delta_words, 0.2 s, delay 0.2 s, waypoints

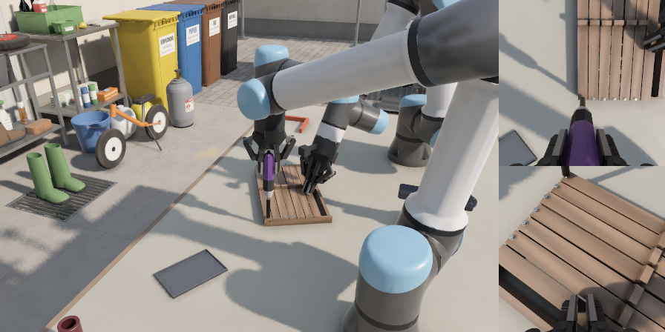R 169 641 1080, -35 90 -27, -61 0 79, 9. L 41 503 953, -1 100 1, 100 1 8, 29. Camera 1454, -1 47 88, 100 2 0

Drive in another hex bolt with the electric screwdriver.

R right 1 down 9 near 1 tipright 1 open 1 L down 7 near 1 tipaway 0 close 10
